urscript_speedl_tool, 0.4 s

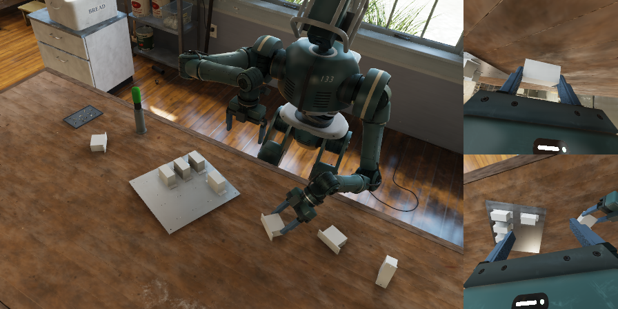R 88 818 980, 0 100 0, 86 0 -51, 110. L 219 1035 782, -67 71 -23, 32 0 -95, 66. Base. Camera 1091, 4 68 73, 100 -5 0

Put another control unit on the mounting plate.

speedl(in_tool([0.000, 0.000, 0.000, 0.00, 0.00, 0.00]), a=5) # right
rq_move(0) # right
speedl(in_tool([-0.023, -0.002, -0.021, 0.00, 0.00, 0.00]), a=5) # left
rq_move(125) # left
set_base([0.000, 0.000, 0.000])
